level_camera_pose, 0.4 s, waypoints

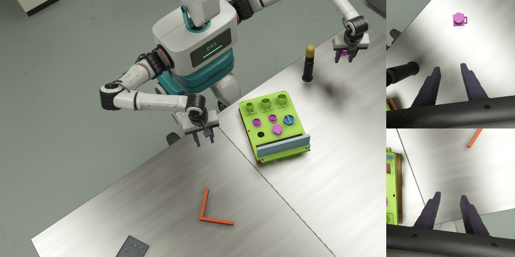R -160 1493 858, 0 100 2, -98 1 -22, 43. L 431 1538 1236, -2 98 20, 100 3 -3, 44. Base. Camera 1663, -12 85 52, 99 14 0
R460873464500600502402501478043 L608884559498598520600503497044 B500500500

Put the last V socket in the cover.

L618901592502600500599498487044
